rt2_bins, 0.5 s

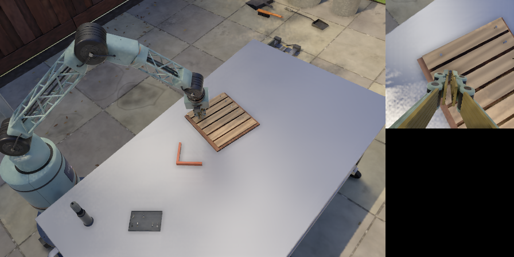R 917 -48 60, 11 28 -95, 94 -35 0, 6. Base. Camera 623 -1182 1404, 13 61 -78, 94 -33 -10

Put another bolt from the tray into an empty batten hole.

0 127 129 123 127 124 128 255 128 128 128
